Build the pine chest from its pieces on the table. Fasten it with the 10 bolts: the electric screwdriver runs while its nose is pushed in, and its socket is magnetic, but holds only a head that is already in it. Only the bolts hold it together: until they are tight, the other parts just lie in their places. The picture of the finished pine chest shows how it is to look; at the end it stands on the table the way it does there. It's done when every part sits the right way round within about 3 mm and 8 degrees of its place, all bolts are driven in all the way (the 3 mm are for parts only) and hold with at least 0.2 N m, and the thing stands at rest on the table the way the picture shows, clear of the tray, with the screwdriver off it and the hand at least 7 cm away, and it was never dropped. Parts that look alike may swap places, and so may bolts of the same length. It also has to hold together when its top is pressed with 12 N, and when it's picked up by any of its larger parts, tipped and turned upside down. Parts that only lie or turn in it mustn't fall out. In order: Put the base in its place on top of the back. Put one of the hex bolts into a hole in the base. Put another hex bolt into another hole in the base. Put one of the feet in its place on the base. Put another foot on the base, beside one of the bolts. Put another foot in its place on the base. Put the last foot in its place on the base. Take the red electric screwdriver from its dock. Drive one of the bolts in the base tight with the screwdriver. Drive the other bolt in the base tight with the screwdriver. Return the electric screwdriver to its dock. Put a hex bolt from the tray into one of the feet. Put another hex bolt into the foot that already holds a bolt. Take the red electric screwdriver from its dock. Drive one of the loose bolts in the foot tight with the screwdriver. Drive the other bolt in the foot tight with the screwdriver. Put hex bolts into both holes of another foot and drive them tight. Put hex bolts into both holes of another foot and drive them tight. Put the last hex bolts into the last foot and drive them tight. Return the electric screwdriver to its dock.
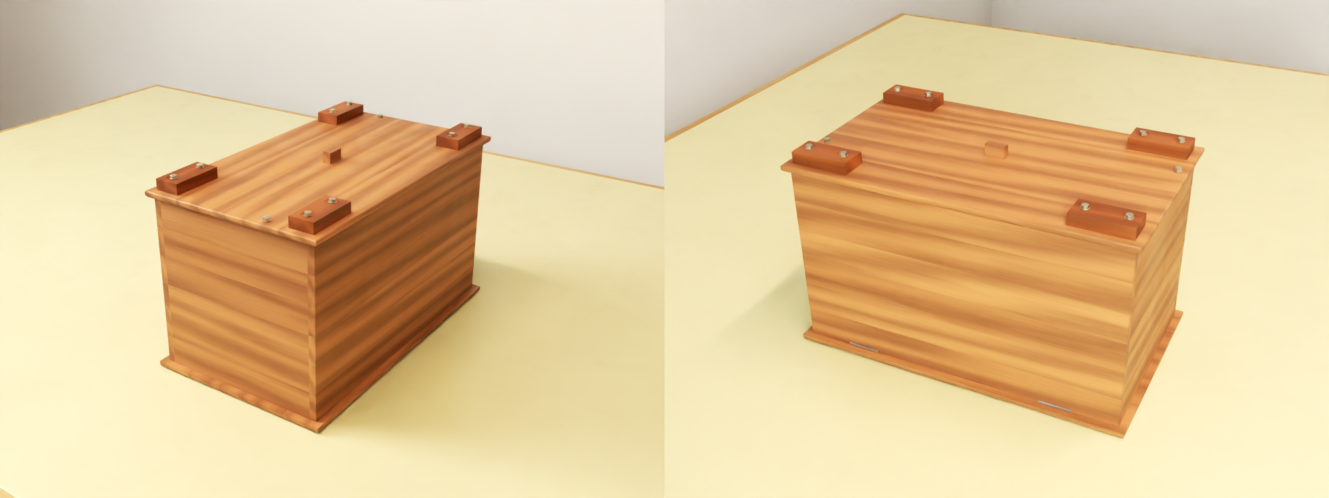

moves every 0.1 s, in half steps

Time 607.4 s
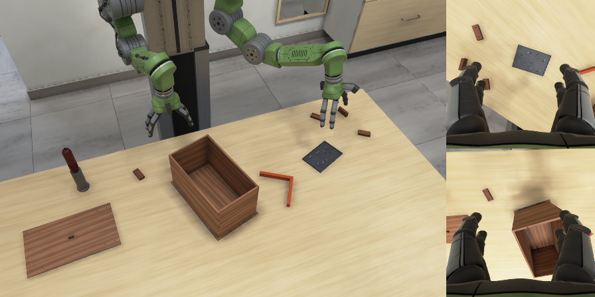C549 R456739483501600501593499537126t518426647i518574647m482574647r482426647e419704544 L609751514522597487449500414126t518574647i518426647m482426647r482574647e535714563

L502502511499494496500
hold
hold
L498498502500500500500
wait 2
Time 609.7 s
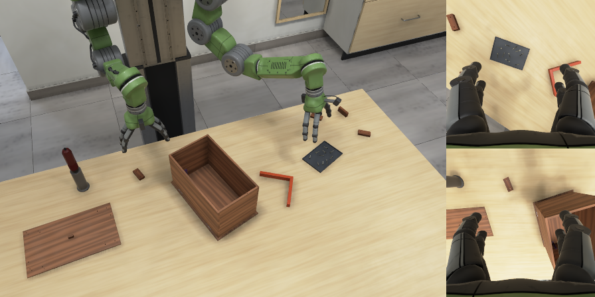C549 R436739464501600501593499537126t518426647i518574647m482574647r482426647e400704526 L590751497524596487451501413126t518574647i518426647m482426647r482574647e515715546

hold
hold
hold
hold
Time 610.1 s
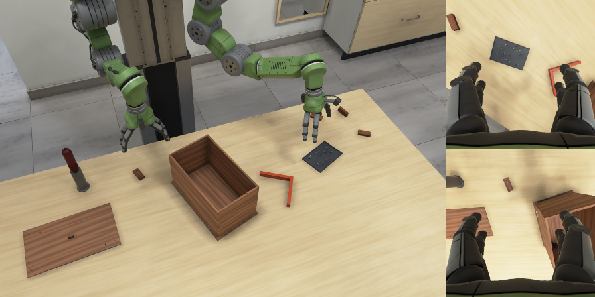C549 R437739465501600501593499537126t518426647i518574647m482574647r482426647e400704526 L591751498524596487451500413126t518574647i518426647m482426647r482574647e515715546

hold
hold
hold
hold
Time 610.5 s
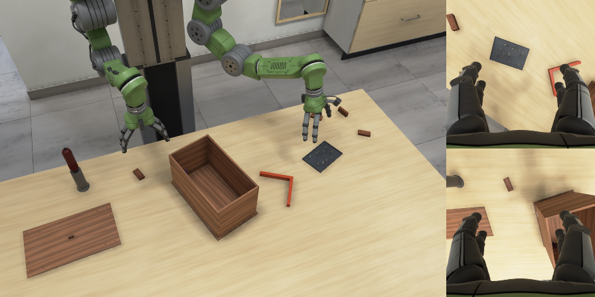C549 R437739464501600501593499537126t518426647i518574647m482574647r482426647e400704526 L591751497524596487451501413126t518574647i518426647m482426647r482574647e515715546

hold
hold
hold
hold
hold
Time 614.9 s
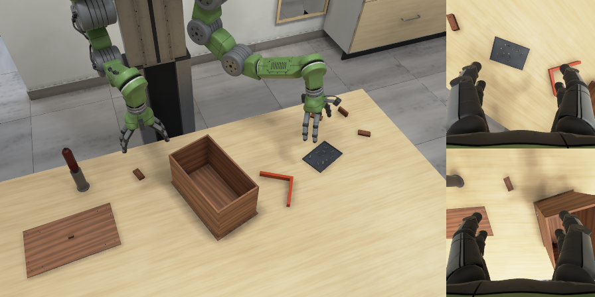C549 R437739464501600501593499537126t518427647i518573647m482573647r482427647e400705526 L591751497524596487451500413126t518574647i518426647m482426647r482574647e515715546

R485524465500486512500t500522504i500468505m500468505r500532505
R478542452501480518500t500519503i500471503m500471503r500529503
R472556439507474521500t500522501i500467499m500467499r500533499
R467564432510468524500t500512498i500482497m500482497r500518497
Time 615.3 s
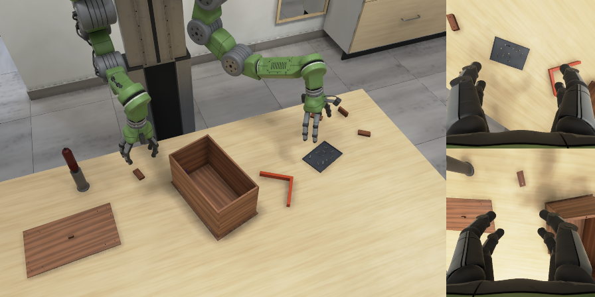C549 R433746456491600501588508547075t518450652i518541652m482541652r482459652e404706519 L591751497524596487451500413126t518574647i518426647m482426647r482574647e515715546

R459564426515462523500t500515496i500481494m500481494r500519494
R453560427517458519500t500517493i500485491m500485491r500515491
R444554434520456515500t500521492i500481489m500481489r500519489
R432550446523452510500t500513495i500491494m500491494r500509494
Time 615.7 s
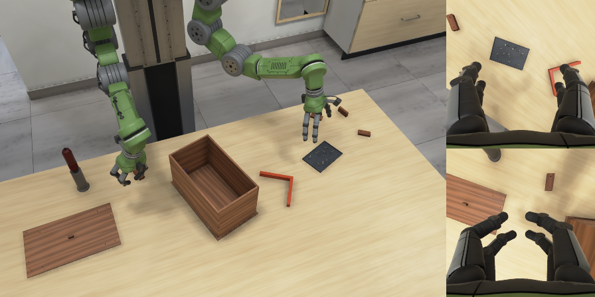C549 R423761439473596510567511573021t518476645i518513642m482513642r482487642e410707504 L591751497524596487451500413126t518574647i518426647m482426647r482574647e515715546

R417544460526448504500t500509495i500492491m500492491r500508491
R408538467527444498500t500509489i500493480m500493480r500507480
R405534462524442492500t500511480i500493481m500493481r500507481
R406534454521442485500t500508484i500498490m500495488r500505488
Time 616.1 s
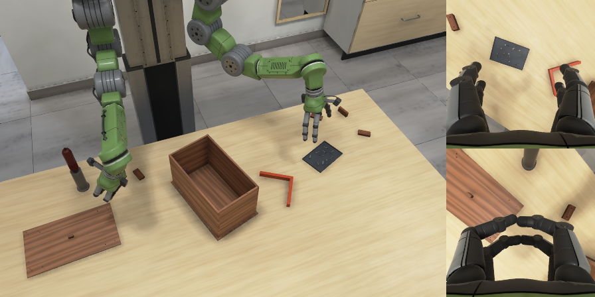C549 R405769431469593517534494594000t518489631i518502623m482506626r482494626e407707496 L591751497524596487451500413126t518574647i518426647m482426647r482574647e515715546

R408532444517442481500t500507489i500497497m500492493r500508493
R411528437512444478500t500506494i500497501
R412524433502446476500t500496503i500513511m500509506r500491506
R411526435496450475500t500493505i500515511m500510506r500490506
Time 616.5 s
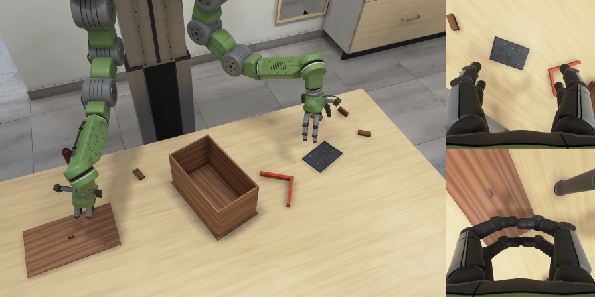C549 R387775418478596516494482598000t518489627i518504623m482507625r482493625e401706486 L591751497524596487451500413126t518574647i518426647m482426647r482574647e515715546

R412534441490456476500t500493503i500514508m500511505r500489505
R418542446483462477500i500507502m500506502
R432550456483470481500
R453548468484478487500
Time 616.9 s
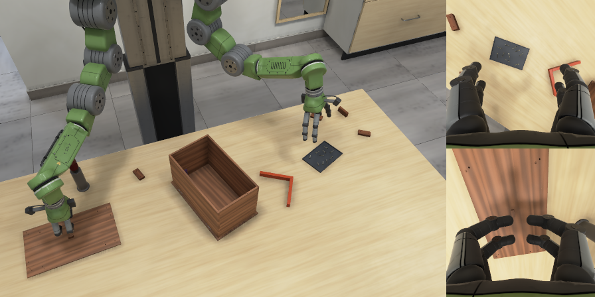C549 R370784407491600504465493593019t518482630i518517630m482517630r482482630e391707479 L591751497524596487451500413126t518574647i518426647m482426647r482574647e515715546

R475540482487488494500
R489526492490494496500
R496512499
hold
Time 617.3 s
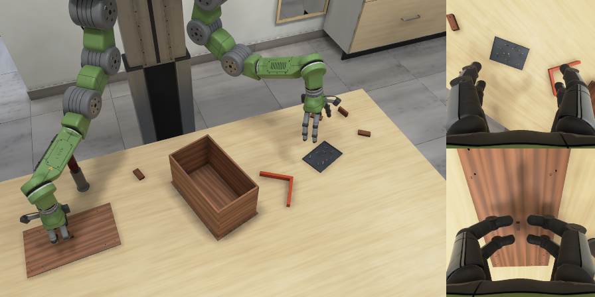C549 R367791404495600498459499591020t518482630i518518630m482518630r482482630e389709478 L591751497524596487451501413126t518574647i518426647m482426647r482574647e515715546

hold
hold
hold
hold
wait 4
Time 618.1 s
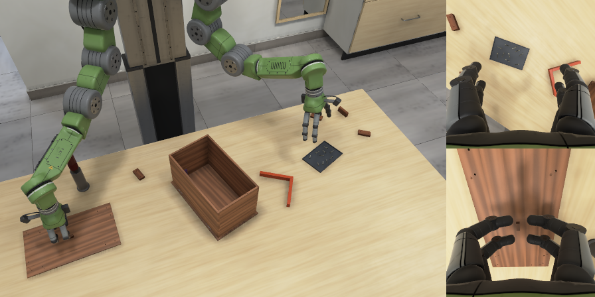C549 R367791404495600498460500591020t518482630i518518630m482518630r482482630e389710478 L591751497524596487451501413126t518574647i518426647m482426647r482574647e515715546

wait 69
R500500500
R502506500
R502514498
R503524496500498500500
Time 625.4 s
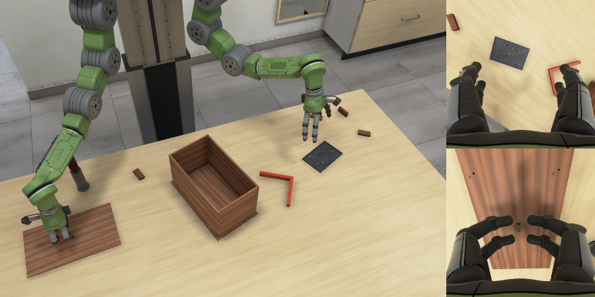C549 R367793403495600498459500591020t518482630i518518630m482518630r482482630e389710478 L591751497524596487451500413126t518574647i518426647m482426647r482574647e515715546

R501528494
R501532496500498502500
R502530498
R502524500
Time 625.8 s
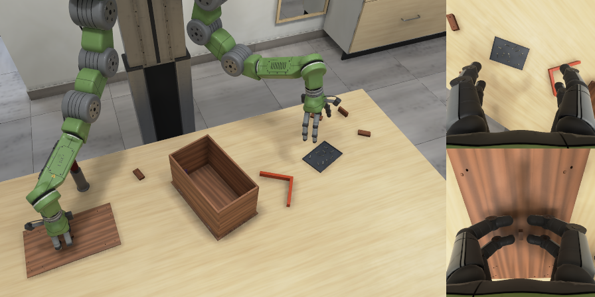C549 R368800402494600498458499591020t518482630i518518630m482518630r482482630e389711475 L591751497524596487451501413126t518574647i518426647m482426647r482574647e515715546

R500516502
R500510502
hold
hold
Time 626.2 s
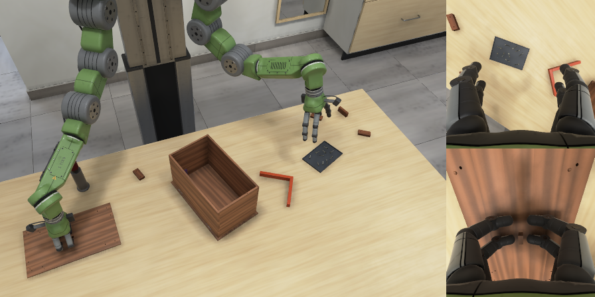C549 R368802402494600498458499591020t518482630i518518630m482518630r482482630e389711474 L591751497524596487451501413126t518574647i518426647m482426647r482574647e515715546

R500498500
hold
hold
Re500508502
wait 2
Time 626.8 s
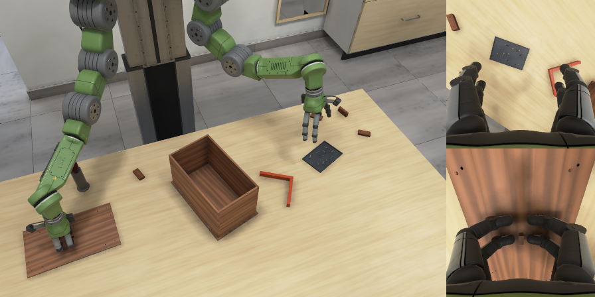C549 R368802402494600498458499591020t518482630i518518630m482518630r482482630e389712474 L591751497524596487451501413126t518574647i518426647m482426647r482574647e515716546

Rt500502500
Rt500506500i500495500m500495500r500505500
hold
Rt500504500i500495500m500495500r500505500
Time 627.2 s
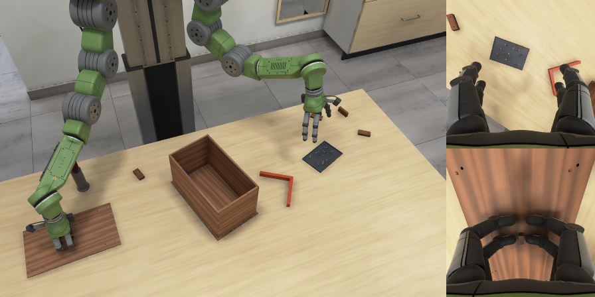C549 R368802402494600498458499591011t518487630i518514630m482514631r482485630e389712474 L591751497524596487451501413126t518574647i518426647m482426647r482574647e515716546

Rt500503500i500495500m500495500r500505500
Ri500495500m500495500r500505500
Rt500503500i500495500m500498500r500505500
Rt500503500i500495500m500501500r500501500
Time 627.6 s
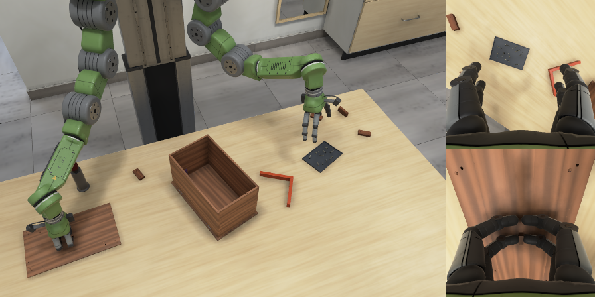C549 R368802402494600498458499591003t518490630i518509631m482511631r482490631e389712474 L591751497524596487451501413126t518574647i518426647m482426647r482574647e515716546

Rt500504500i500495500r500500499
Rt500504500r500499499
Rt500499500i500499499m500498499r500501499
Rt500501498i500496497m500494497r500505498
Rt500505496i500491494m500490494r500510495
Rt500509494i500487491m500486491r500514492
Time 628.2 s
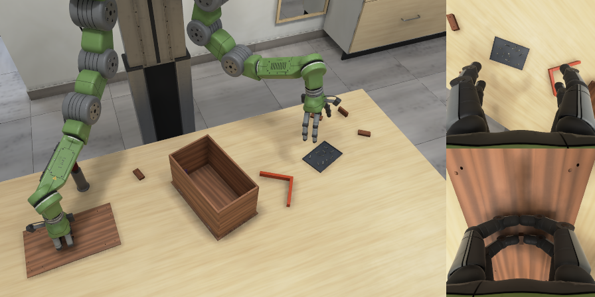C549 R368802402494600498458499591000t518493630i518504630m482511630r482491630e389712474 L591751497524596487451501413126t518574647i518426647m482426647r482574647e515716546

Rr500514492
Ri500488492m500486491
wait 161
R500496502
R500490502
R500480502m500486492r500513492
R500464502
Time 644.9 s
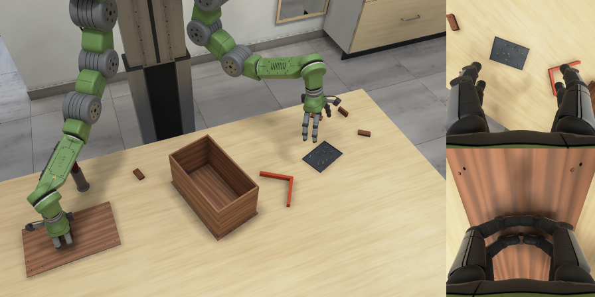C549 R368800402494600498458499591000t518494629i518503629m482510630r482492630e389712475 L591751497524596487451501413126t518574647i518426647m482426647r482574647e515716546

R502448502500498500500
R508434503r500514491
R513426506502494500500
R519422509502488500500
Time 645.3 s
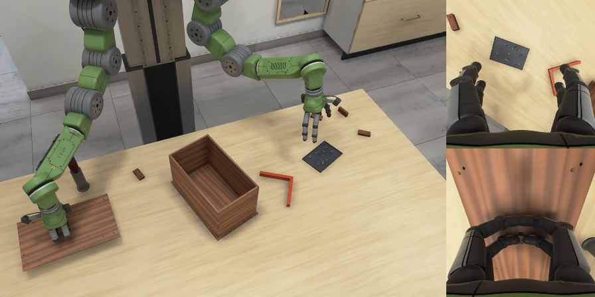C549 R369786403493600497455499589000t518494629i518503629m482510630r482492630e390710478 L591751497524596487451501413126t518574647i518426647m482426647r482574647e515716546

R524424512502482500500
R530428513504476501500
R538432514504472501500
R546436516504470503500
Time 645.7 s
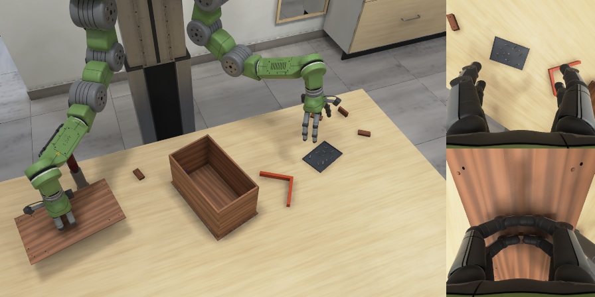C549 R375773405493600497442498582000t518494629i518503629m482510630r482492631e393707483 L591751497524596487451501413126t518574647i518426647m482426647r482574647e515716546

R552440517504470503500
R556446519506472501500
R559450522504472501500
R561454522504472501500
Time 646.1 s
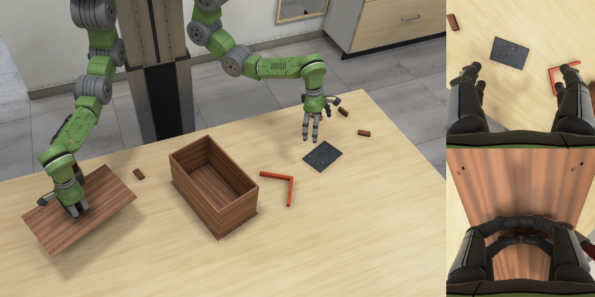C549 R386762408492600497427496568000t518494629i518503629m482510630r482492631e398703487 L591751497524596487451501413126t518574647i518426647m482426647r482574647e515716546

R565458523504472501500
R567462525504474501500
R571468526504474501500
R573470526504476501500
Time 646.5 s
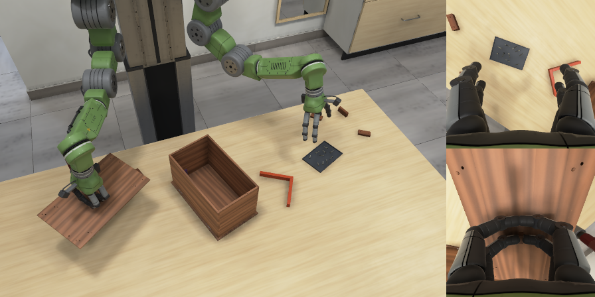C549 R402754413491600497414494551000t518494629i518503629m482510631r482492631e402700492 L591751497524596487451501413126t518574647i518426647m482426647r482574647e515716546

R573474526502476500500e522498514
R570478528502476500500
R570480528502476500500e521508509
R570480528502478500500 Le500492500
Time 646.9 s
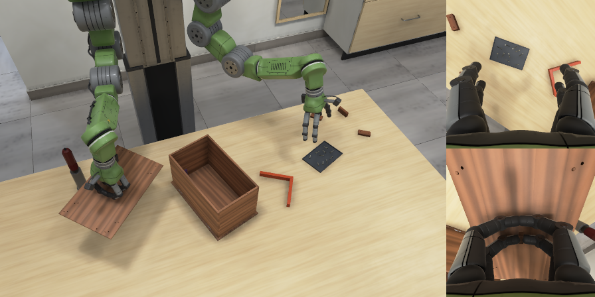C549 R417750419491599496407492535000t518494629i518503629m482510631r482492631e407700495 L591752497524596487451501413126t518574647i518426647m482426647r482574647e515716546

R571482526502478498500e519500505
R571482526502478498500
R572488528502478500500e522508502
R575486526502478500500 Le500494500
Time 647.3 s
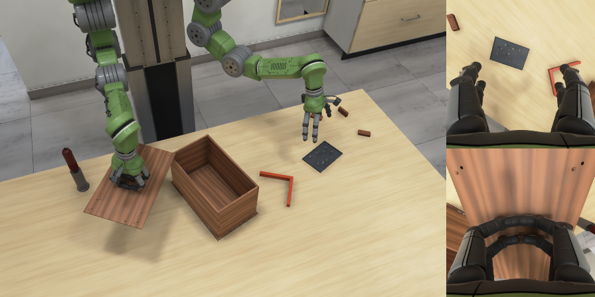C549 R433746424491599496402492520000t518494629i518503629m482510631r482492631e411701497 L591751497524596487451500413126t518574647i518426647m482426647r482574647e515716546

R575490526502478498500e525500498
R573492524502478498500
R571496526502478498500
R571494524500478498500
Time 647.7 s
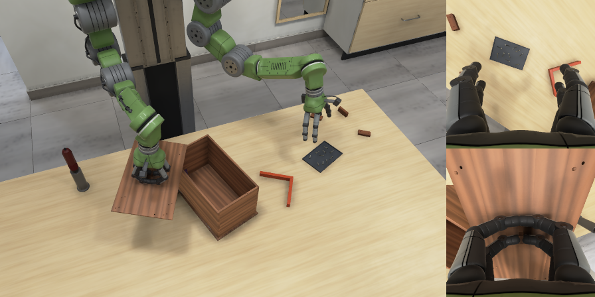C549 R449745429492600496400492503000t518494629i518503629m482510631r482492631e416700497 L591751497524596487451501413126t518574647i518426647m482426647r482574647e515716546

R573498526500476498500
R573498526501476496500
R573498526501476496500
R570498528501476496500
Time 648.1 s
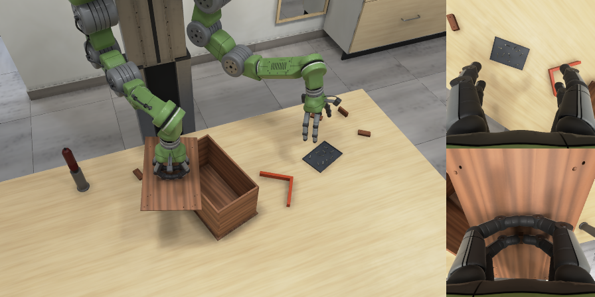C549 R464746433494600494401493486000t518494629i518503629m482510630r482492631e422700497 L591751497524596487451501413126t518574647i518426647m482426647r482574647e515716546

R570500530501476496500
R572502530501474496500
R572506528501472496500e531492497
R571506526501470496500
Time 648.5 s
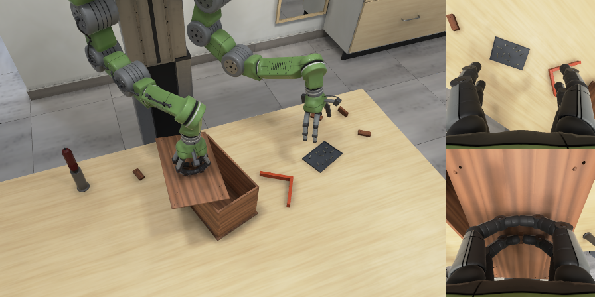C549 R480747439496600494406495467000t518494629i518503629m482510630r482492631e428699497 L591751497524596487451501413126t518574647i518426647m482426647r482574647e515716546

R567506523501470494500
R561508522501468494500
R554508519501468492500
R544508517501472492500
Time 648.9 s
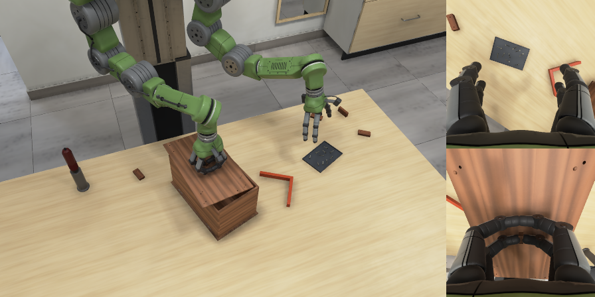C549 R493749443501600495415498447000t518494629i518503629m482510631r482492631e434699497 L591751497524596487451500413126t518574647i518426647m482426647r482574647e515715546

R532508513499478494500
R521508509499484496500
R509504506
R502500502500498498500
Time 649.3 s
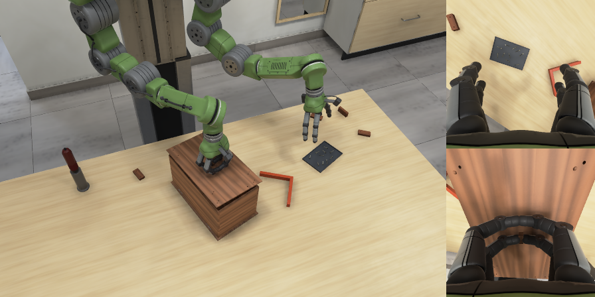C549 R498751445504600494421500439000t518494629i518503629m482510630r482492631e436700497 L591751497524596487451500413126t518574647i518426647m482426647r482574647e515715546

hold
hold
hold
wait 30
R498498502502500500500
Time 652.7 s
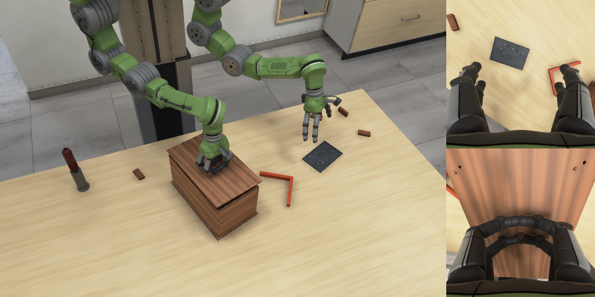C549 R498751445504600494421500439000t518494629i518503629m482510630r482492631e436700497 L591751497524596487451500413126t518574647i518426647m482426647r482574647e515715546

R498502502
R498506502504498501500
R496510501506498501500
R496512501508498499500
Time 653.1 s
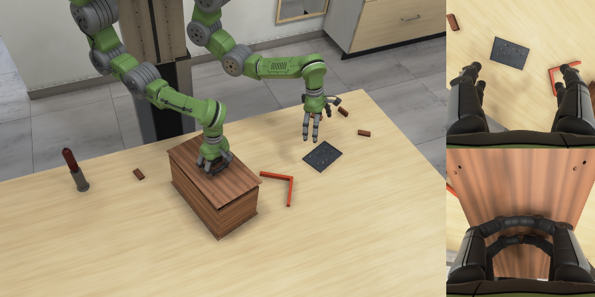C549 R498753445504600497421501439000t518494629i518503629m482510630r482492631e436700496 L591751497524596487451500413126t518574647i518426647m482426647r482574647e515715546

R495516503508498499500
R498514502508498501500
R498510502506500501500
R498506502504500501500
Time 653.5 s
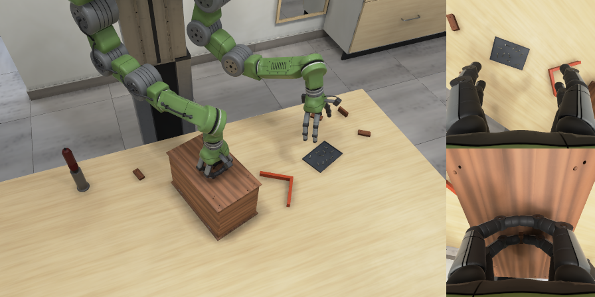C549 R498756445503600503422504438000t518494629i518503629m482510630r482492631e437700494 L591751497524596487451500413126t518574647i518426647m482426647r482574647e515715546

hold
R495500503502500500500
hold
R498498502
